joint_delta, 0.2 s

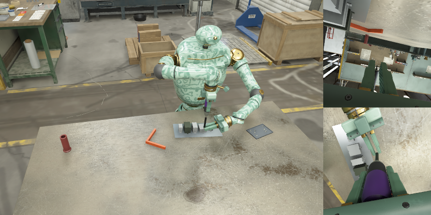R joints 122 26 -92 86 -115 120 -62, 547 -120 270, 0 -1 -100, 99 -15 0, 37. L joints 68 19 -71 79 137 -42 118, 547 -109 114, 2 -98 -21, 100 2 0, 10. Torso joints 226. Base. Camera 1588 -602 1090, -79 17 -59, 20 98 1

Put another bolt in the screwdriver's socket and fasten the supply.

R507502501502504506496484 L496512505509503495497506 B500500500
